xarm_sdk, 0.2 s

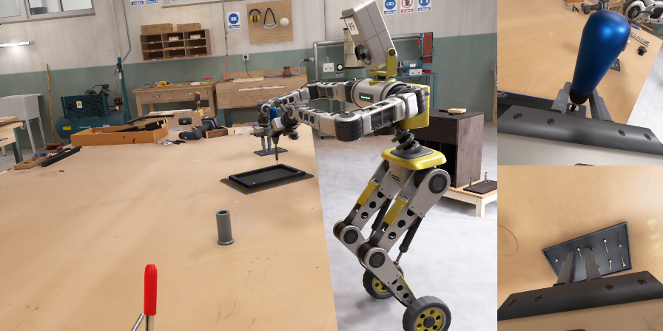R 413 -488 15, 0 0 -100, -100 -7 0, 17. L 458 -139 162, 23 -82 -52, -96 -27 0, 34. Base. Camera 937 1622 521, -19 -95 -26, -97 22 -8
right.set_servo_cartesian([413.0, -487.9, 15.0, 179.8, 0.1, -85.9])
right.set_gripper_position(132)
left.set_servo_cartesian([458.1, -139.0, 161.8, 179.6, -58.6, -74.2])
left.set_gripper_position(266)
base.move(0.0, 0.0, 0.0)

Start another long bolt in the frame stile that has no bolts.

right.set_servo_cartesian([412.9, -487.8, 13.8, 179.8, 0.0, -85.9])
right.set_gripper_position(110)
left.set_servo_cartesian([457.7, -139.1, 159.3, 179.6, -58.8, -74.2])
left.set_gripper_position(189)
base.move(0.0, -0.1, 0.0)
